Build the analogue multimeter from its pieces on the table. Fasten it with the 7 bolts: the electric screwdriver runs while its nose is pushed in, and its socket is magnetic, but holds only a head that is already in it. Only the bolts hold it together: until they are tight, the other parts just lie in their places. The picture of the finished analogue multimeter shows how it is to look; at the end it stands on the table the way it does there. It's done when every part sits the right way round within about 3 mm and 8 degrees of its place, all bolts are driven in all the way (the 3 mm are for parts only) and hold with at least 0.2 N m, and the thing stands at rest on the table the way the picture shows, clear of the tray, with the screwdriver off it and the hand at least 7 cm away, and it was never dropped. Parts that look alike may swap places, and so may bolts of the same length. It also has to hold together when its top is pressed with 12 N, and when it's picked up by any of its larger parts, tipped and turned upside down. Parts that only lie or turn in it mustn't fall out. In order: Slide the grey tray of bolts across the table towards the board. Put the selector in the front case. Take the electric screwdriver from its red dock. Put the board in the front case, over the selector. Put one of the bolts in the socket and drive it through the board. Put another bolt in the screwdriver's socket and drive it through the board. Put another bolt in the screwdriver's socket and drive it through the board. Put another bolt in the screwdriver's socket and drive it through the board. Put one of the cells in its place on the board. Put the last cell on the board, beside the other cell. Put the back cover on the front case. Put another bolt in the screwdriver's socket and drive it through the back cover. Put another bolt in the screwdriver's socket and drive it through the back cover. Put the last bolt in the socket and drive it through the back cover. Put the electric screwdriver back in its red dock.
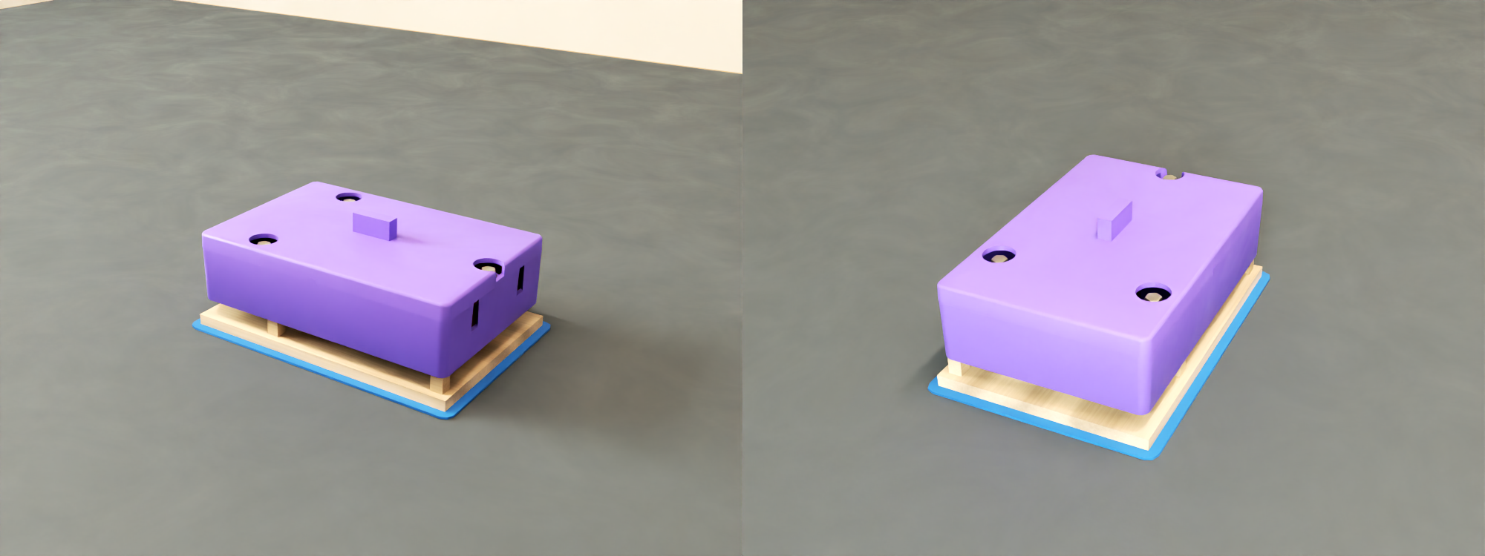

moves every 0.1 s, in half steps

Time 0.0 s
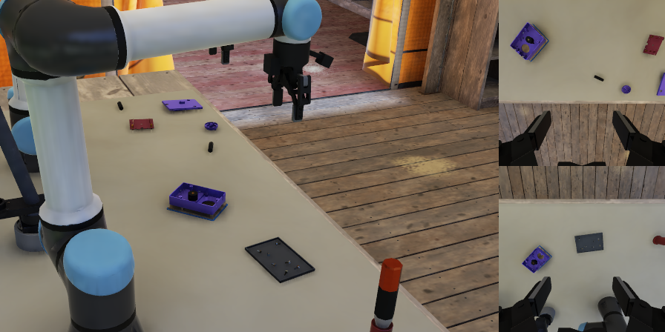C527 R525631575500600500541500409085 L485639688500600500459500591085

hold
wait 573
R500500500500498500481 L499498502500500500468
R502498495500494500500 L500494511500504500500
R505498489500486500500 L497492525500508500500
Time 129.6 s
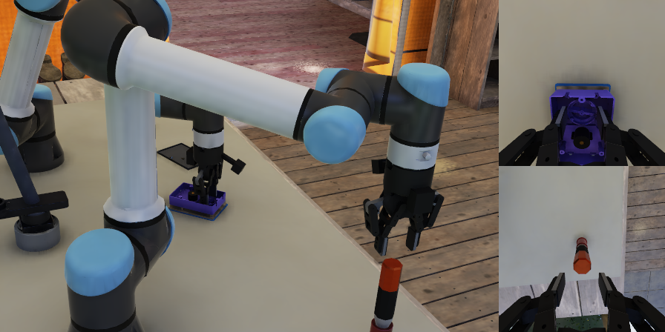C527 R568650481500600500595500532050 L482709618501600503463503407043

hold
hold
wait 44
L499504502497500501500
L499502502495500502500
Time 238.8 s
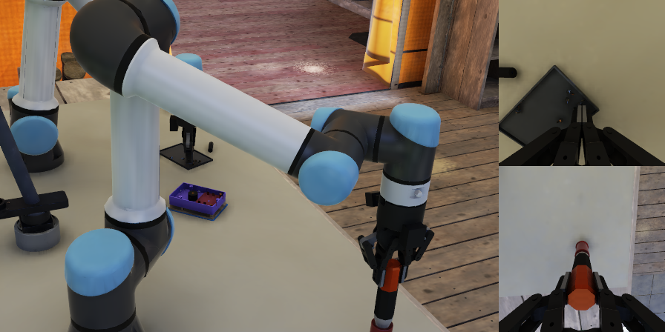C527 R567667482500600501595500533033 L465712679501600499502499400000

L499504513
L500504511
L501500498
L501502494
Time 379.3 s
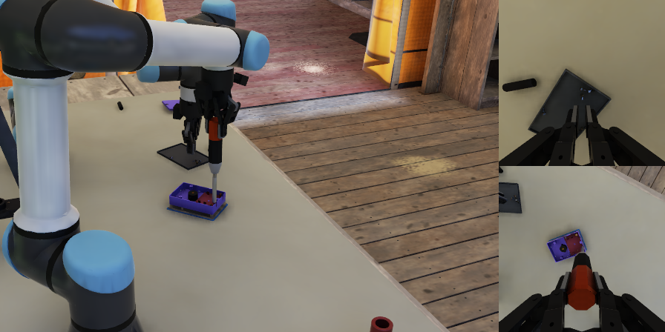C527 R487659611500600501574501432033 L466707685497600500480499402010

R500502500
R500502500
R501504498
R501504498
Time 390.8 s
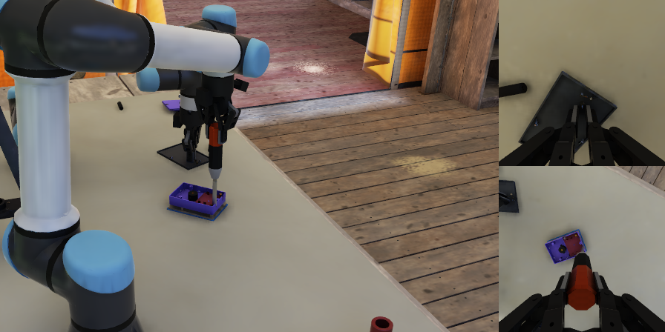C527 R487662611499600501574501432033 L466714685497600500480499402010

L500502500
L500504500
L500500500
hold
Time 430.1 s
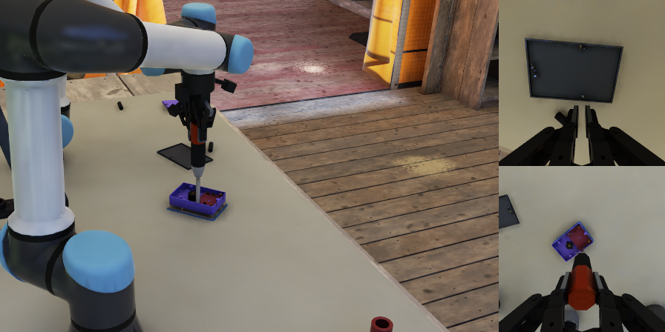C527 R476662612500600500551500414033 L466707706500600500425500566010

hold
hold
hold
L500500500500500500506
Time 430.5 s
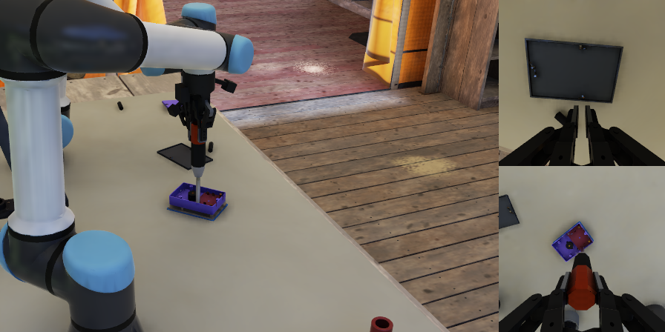C527 R476662612500600500551500414033 L466707706500600500425500566010

R500506500 L499504497
L498508495
R500508500 L496510494
L494508495
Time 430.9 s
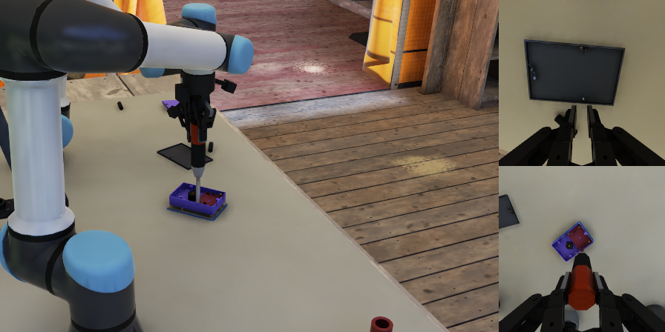C527 R476662612500600500551500414033 L466708705500600500425500566016

L494510495
L494510493500502500500
L494508493
L494506493
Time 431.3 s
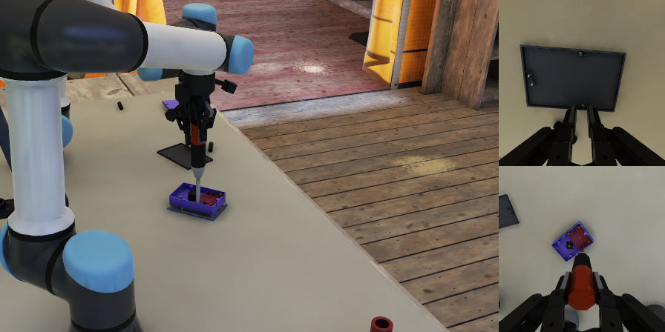C527 R476662612500600500551500414033 L465710704500600500425500566016

R500508500 L494506493
L494506493
L494506493
L494506495
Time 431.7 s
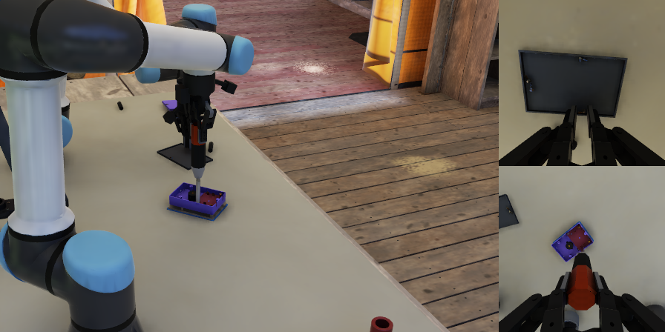C527 R476662612500600500551500414033 L463711702500600500425500566016

L496508498
R501508498 L500508500
L500508500
L500506500
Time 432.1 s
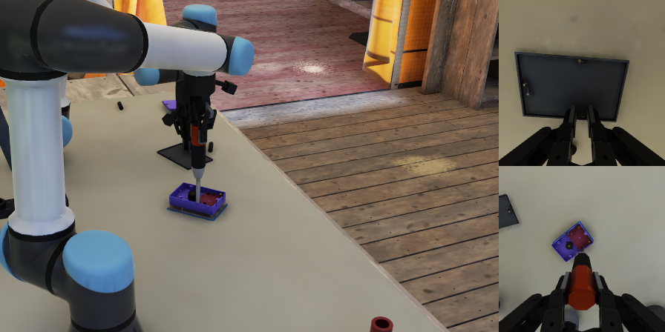C527 R476662611500600500551500414033 L463713702500600500425500566016

L500504500
L501504498
L501504498
L500500500
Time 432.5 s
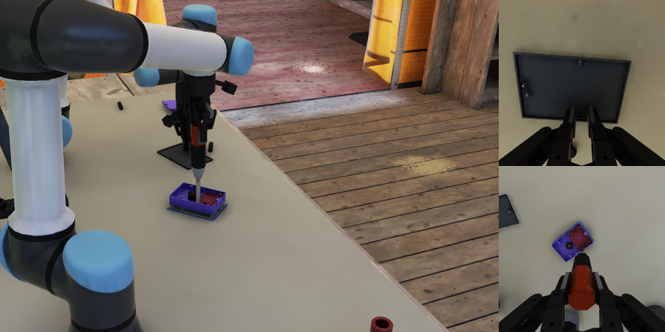C527 R476662611500600500551500414033 L463714702500600500425500566016

R500508500
hold
hold
hold
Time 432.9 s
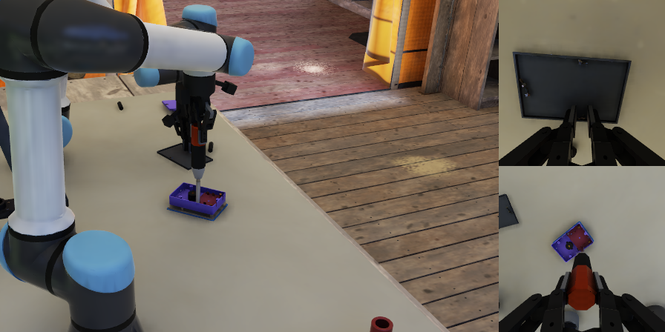C527 R476663612500600500551500414033 L463714702500600500425500566016

hold
hold
hold
hold
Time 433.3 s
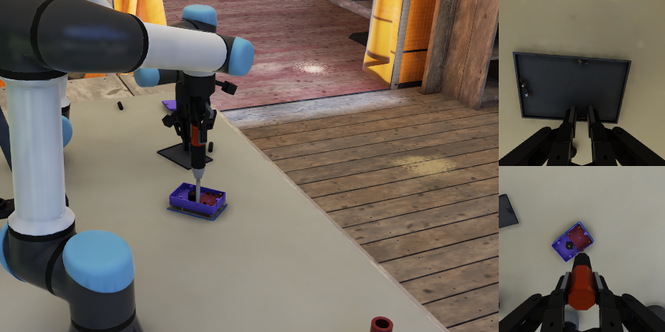C527 R476663612500600500551500414033 L463714702500600500425500566016

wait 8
L500500500500502500491
hold
hold
hold
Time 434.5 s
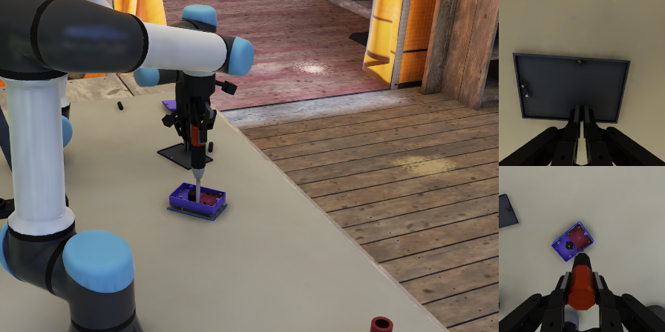C527 R476663612500600500551500414033 L463714702500600500426500567004

L500500500500498500497
hold
hold
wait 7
L500498500
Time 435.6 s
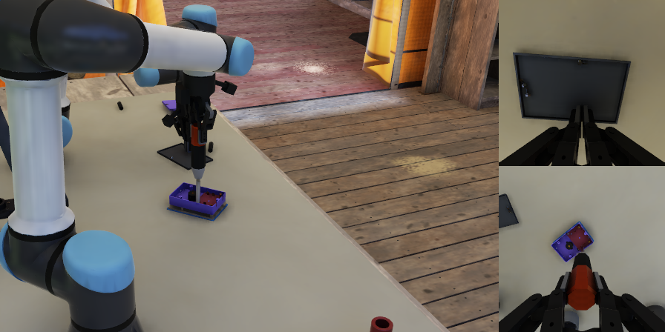C527 R476663612500600500551500414033 L463714702500600500425500566002

L495498496
L491500491
L487500490
L485500489
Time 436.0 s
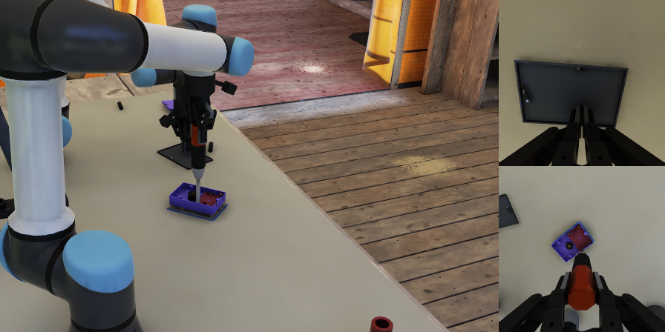C527 R476663612500600500551500414033 L461713700500600500425500566002

L487500490
L487500490
L486500492
L488498492
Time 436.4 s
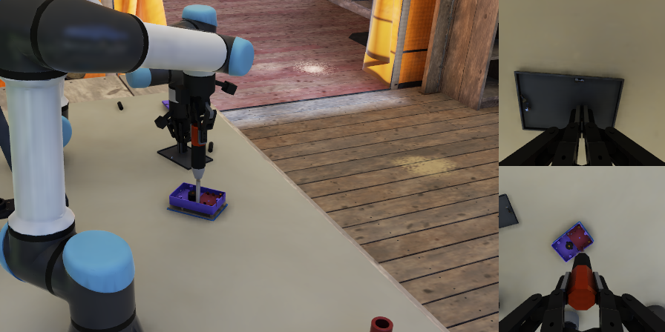C527 R476663612500600500551500414033 L458713698500600500425500566002

L494500495
L496500498500500500504
R500508500
L500498500
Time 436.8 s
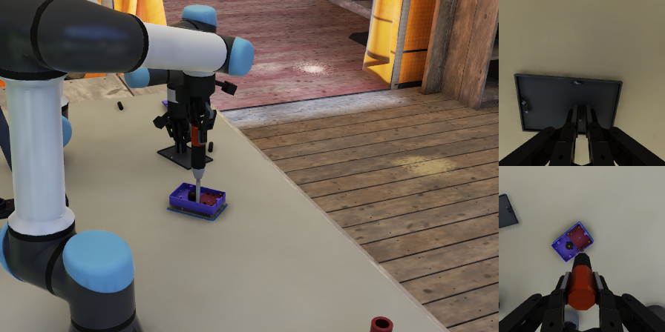C527 R476663612500600500551500414033 L457713698500600500425500566010

L500494500
L500488500500502500500
L502490501500512500500
L504496500500524500500
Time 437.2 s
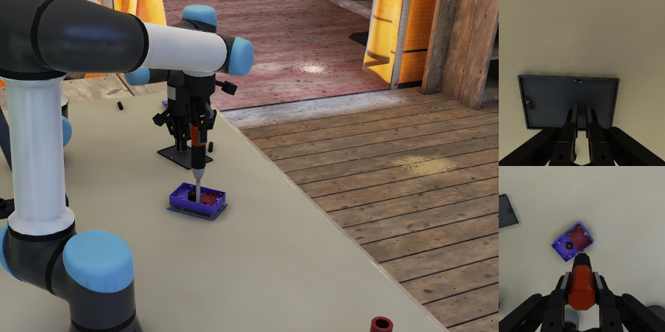C527 R476663612500600500551500414033 L458711698500600500429500571010

L504500500500530500500
L506498501498534499500
L505498502499536497500
L505498502501536498500
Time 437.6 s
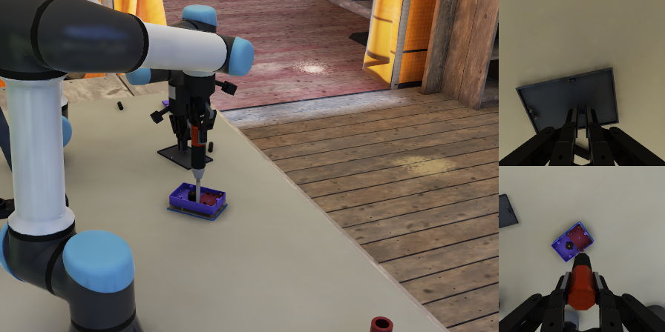C527 R476663612500600500551500414033 L459711698501600499450501587010

L505496502501534498500
L505496502501534498500
L506498501500534500500
L506498501500536500500
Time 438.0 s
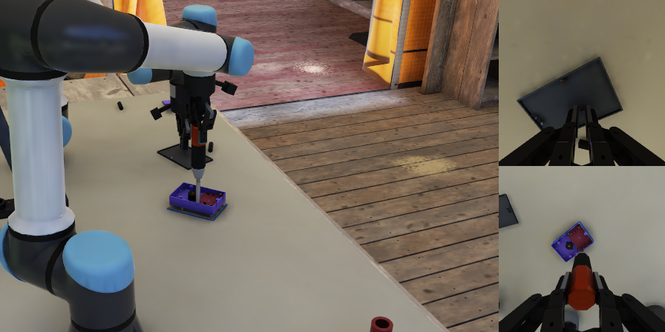C527 R476663612500600500551500414033 L460710698502600499474501597010

L504498500501536498500
L504498502501534498500
L505498502501534498500
L505498502501534498500
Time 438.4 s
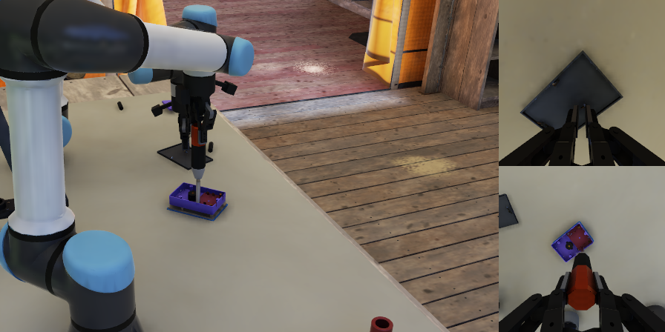C527 R476663612500600500551500414033 L461710699503600499501501600010

L504498502501532498500
L504498502500528500500
L504498500500518500500
L503498499500512500500
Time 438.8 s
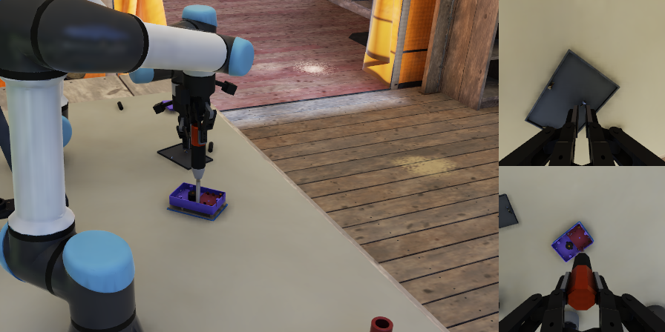C527 R476663612500600500551500414033 L462710699503600499519500598010

hold
hold
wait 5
R500506500501498498500
R500506500501490498500
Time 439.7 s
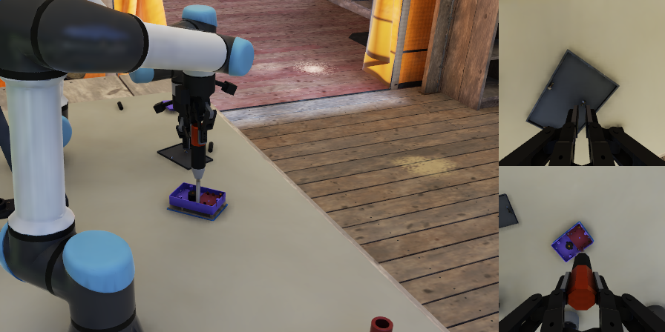C527 R476663612500600500552500414033 L462709699503600499520500598010

R498484499501488498500
R497440501
R497422501
R499442502
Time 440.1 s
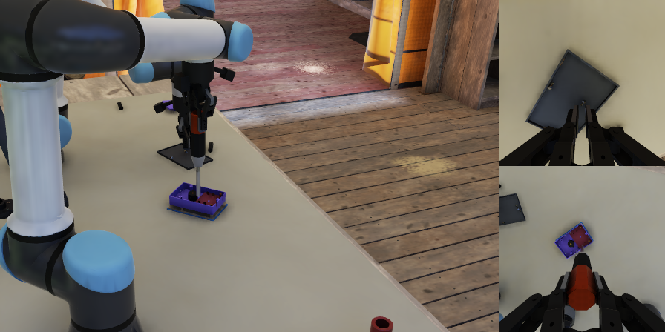C527 R476653612501600500556500417033 L462709699503600499520500598010

R500478500
R502492501
hold
hold
